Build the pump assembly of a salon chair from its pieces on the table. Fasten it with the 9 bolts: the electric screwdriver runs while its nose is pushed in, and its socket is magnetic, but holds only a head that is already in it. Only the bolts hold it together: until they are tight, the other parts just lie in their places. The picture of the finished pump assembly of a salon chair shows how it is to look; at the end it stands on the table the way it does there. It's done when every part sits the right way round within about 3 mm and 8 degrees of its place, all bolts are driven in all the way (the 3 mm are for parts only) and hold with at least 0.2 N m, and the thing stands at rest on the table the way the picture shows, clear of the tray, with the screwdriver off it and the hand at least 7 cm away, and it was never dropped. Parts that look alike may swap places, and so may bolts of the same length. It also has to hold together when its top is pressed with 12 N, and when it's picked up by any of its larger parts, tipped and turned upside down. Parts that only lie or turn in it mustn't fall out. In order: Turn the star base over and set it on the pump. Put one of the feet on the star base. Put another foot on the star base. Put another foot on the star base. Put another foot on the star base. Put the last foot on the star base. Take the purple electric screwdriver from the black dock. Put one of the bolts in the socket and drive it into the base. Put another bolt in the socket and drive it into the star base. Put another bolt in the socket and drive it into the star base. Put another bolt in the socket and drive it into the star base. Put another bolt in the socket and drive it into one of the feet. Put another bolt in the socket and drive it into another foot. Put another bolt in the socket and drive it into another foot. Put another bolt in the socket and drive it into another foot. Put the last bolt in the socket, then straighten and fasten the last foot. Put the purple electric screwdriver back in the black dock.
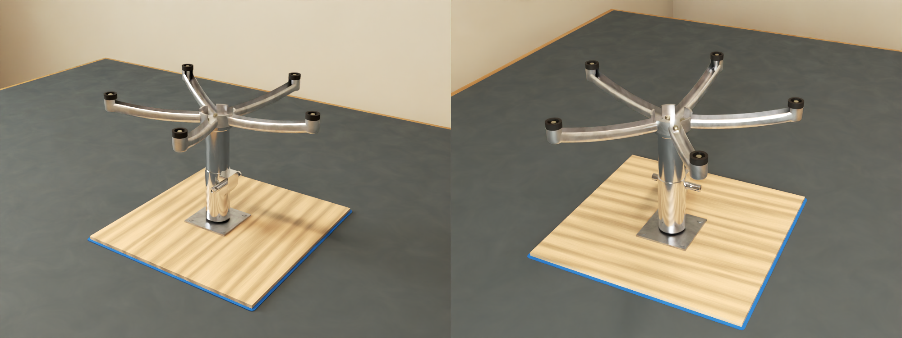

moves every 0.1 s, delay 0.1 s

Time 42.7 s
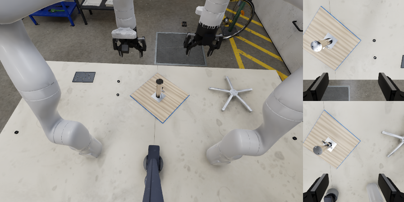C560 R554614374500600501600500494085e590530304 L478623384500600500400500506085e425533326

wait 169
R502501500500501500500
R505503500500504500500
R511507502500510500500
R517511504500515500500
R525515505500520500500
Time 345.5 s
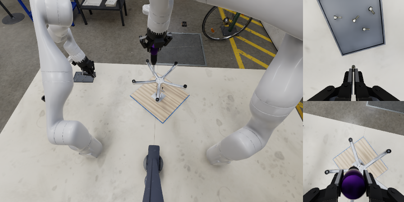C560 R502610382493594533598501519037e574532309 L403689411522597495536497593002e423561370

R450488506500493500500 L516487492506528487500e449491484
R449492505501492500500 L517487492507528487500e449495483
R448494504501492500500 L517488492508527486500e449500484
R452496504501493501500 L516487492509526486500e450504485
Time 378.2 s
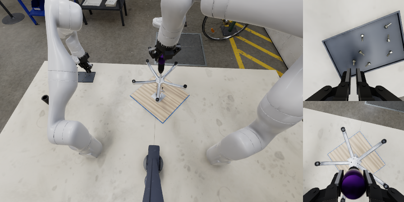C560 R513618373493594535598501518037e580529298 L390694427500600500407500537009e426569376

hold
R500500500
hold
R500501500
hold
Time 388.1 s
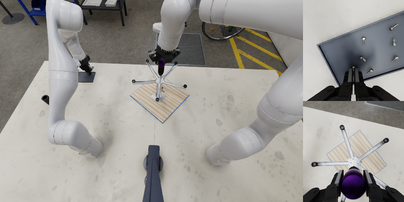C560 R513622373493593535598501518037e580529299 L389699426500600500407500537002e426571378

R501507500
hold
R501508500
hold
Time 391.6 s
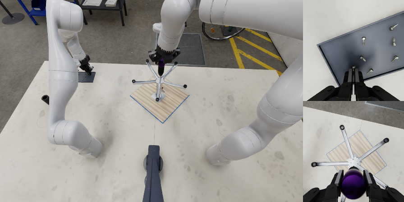C560 R513622373493593535598501518037e580529299 L389699426500600500407500537002e426571378

hold
hold
hold
hold
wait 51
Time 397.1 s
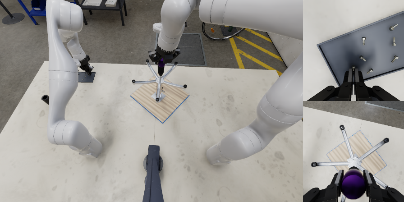C560 R513622373493593535598501518037e580529299 L389699426500600500407500537002e426571378

hold
hold
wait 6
R501506500 L500501500
R501504499 L500498500500502500500
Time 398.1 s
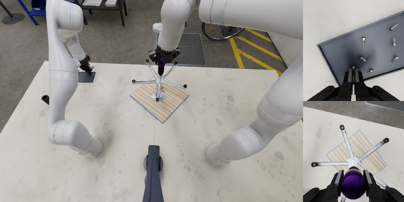C560 R513622373493593535598501518037e580529299 L389699426500600500407500537002e426571378

R501501500 L502494499500506499500
R500497500 L505489498500511497500
R498490500 L508488496500517494500
R494482501 L511489494500523492500
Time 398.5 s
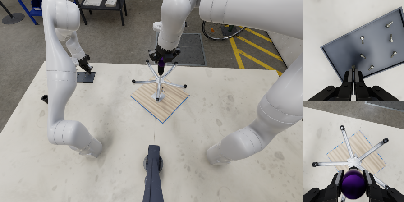C560 R513621373493594535598501518037e580529299 L390696425503600499412503548002e424569376

R484475503500499500500 L512490493501527492500e470487488
R474477506499498499500 L514491492501529491500e460486485
R464480509499496499500 L515490492502529491500e459489485
R457482510500495500500 L515488492503528490500
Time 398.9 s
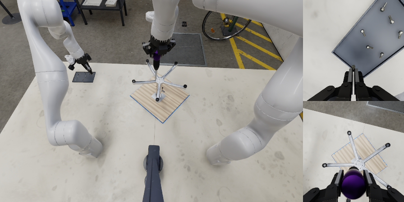C560 R505612375493594534598501520037e577530303 L396692422515599496439512579002e412564371

R454487511501494500500 L515488492504527490500
R452489511501494501500 L515490491504526490500
R452491511500494501500 L516489491505526490500
R453493512500494500500 L516488491506525490500
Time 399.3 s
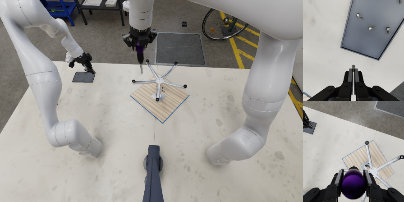C560 R485606380490594533596501528037e565535316 L402687418527596494477513597002e401561367

R456496511501494500500 L516489491507525490500
R461499509501495501500 L517489490507525490500
R468500508501497501500 L517488490508525490500
R478502506 L517487490509525489500
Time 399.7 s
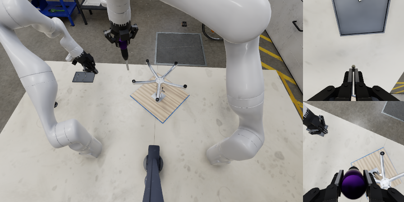C560 R468605385487594532593501536037e549545326 L409682413538592491516503599002e394559363

R486502504500499501500 L518488489510525488500
R493500501 L517487489511525488500
R498499500 L517487490512524488500
L518487490513524488500
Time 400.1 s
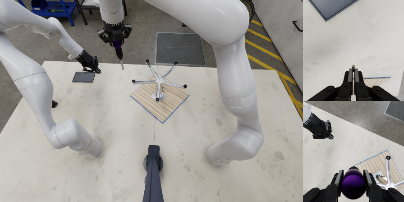C560 R462606386486594532593501537037e543549329 L416677409549586489551482584002e387559359

L518488489513523488500
L518488489514523488500
R500499500 L518487490514523488500
L518487490515522488500e479506492
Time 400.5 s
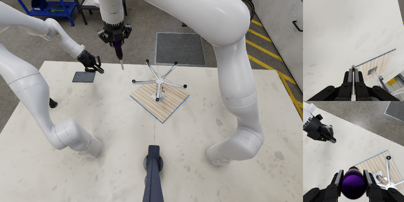C560 R462606386486594532593501537037e543549329 L423671404559579486571457556002e379559355

L517488489516521487500
L516489489517521487500
L519488490518521486500
L519488490519520486500
